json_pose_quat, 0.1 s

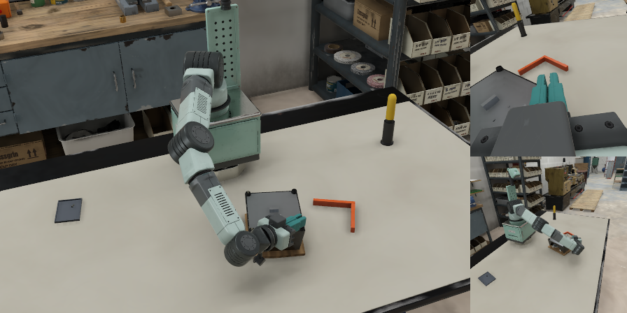R 528 63 124, -38 91 -16, 92 39 0, 6. Camera 1723 -533 1198, -79 28 -54, 35 94 -3
{"arm": {"position": [0.528, 0.063, 0.124], "rotation": [0.541, -0.422, -0.632, -0.359], "gripper": 0.006}}

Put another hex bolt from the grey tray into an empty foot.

{"arm": {"position": [0.529, 0.064, 0.123], "gripper": 0.004}}
